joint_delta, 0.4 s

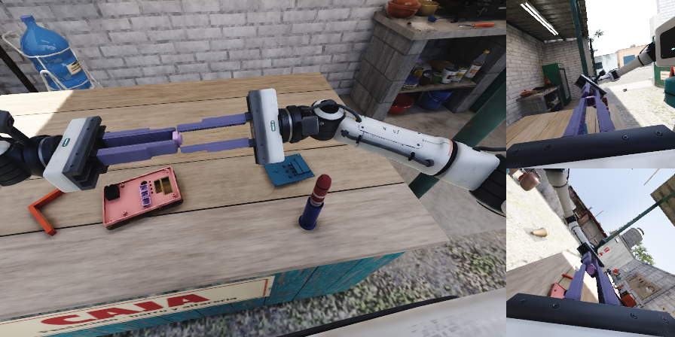R joints 58 44 -68 102 -27 37 -129, 449 43 300, 0 100 0, 70 0 71, 25. L joints 51 57 -58 99 -21 54 -91, 450 73 299, 0 -100 1, -100 0 -3, 22. Torso joints 345. Base. Camera 146 -15 551, 64 -13 -76, -20 -98 0

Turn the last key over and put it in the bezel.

R498504503500502504499507 L500500500500500500500478 B500500500
